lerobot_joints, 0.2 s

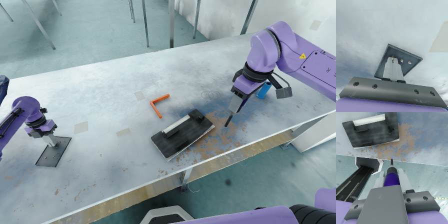R joints 108 72 91 118 57 130 151, 422 -290 291, 1 0 -100, 50 -87 1, 37. L joints 62 51 113 51 -66 -115 -143, 524 497 18, -26 0 -97, 1 -100 0, 2. Torso joints 721. Base. Camera 125 -10 670, 61 -8 -78, -14 -99 0
{"right_j1.pos": 108.2, "right_j2.pos": 71.6, "right_j3.pos": 91.1, "right_j4.pos": 118.0, "right_j5.pos": 57.0, "right_j6.pos": 130.1, "right_j7.pos": 151.2, "right_grip.pos": 39, "left_j1.pos": 61.6, "left_j2.pos": 51.5, "left_j3.pos": 112.6, "left_j4.pos": 51.2, "left_j5.pos": -65.5, "left_j6.pos": -115.4, "left_j7.pos": -143.3, "left_grip.pos": 2, "t1.pos": 721.0, "forward.pos": 0.0, "left.pos": 0.0, "turn_left.pos": 0.0}

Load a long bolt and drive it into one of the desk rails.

{"right_j1.pos": 108.4, "right_j2.pos": 71.5, "right_j3.pos": 91.2, "right_j4.pos": 118.0, "right_j5.pos": 56.9, "right_j6.pos": 130.3, "right_j7.pos": 151.1, "right_grip.pos": 1, "left_j1.pos": 61.6, "left_j2.pos": 51.4, "left_j3.pos": 112.6, "left_j4.pos": 51.1, "left_j5.pos": -65.6, "left_j6.pos": -115.4, "left_j7.pos": -143.4, "left_grip.pos": 6, "t1.pos": 721.1, "forward.pos": 0.0, "left.pos": 0.0, "turn_left.pos": 0.0}
